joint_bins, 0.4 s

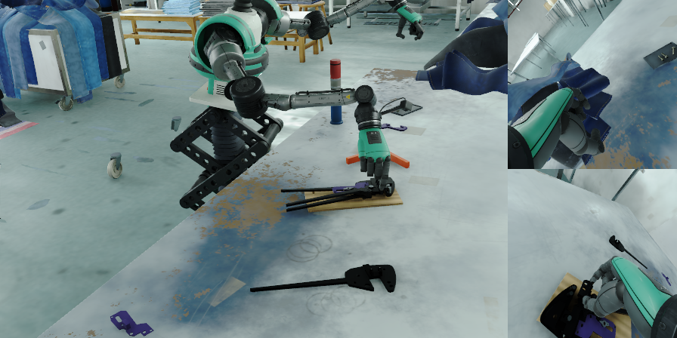R joints 64 57 -42 65 32 -83 73, 594 -581 59, 0 1 -100, 29 -96 -1, 17, tips 14 25 124, 15 69 125, 7 45 63, -10 43 56, -22 41 51. L joints 72 50 -23 62 69 -85 -33, 636 449 183, -1 2 -100, -89 46 2, 27, tips 16 -18 107, 16 -76 107, 6 -44 74, -10 -40 66, -21 -39 60. Torso joints 180. Base. Camera 676 -1855 720, -28 86 -43, 96 27 -9

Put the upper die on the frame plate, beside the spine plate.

105 143 140 153 136 147 155 6 128 128 128 128 128 128 128 128 128 128 128 128 128 128 128 128 128 128 128 128 128 128 70 128 128 128 128 128 128 128 128 128 128 128 128 128 128 128 128 128 128 128
